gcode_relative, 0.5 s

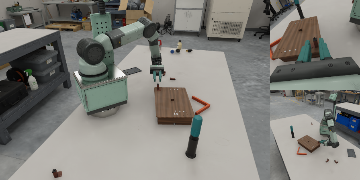R 25 379 118, 82 -49 -29, -51 -86 0, 25. Camera 920 -245 697, -76 39 -52, 46 89 -2

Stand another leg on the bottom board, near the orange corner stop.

G91 G1 X-10.2 Y25.9 Z16.1 A3.7 B6.8 C8.7 S25.0
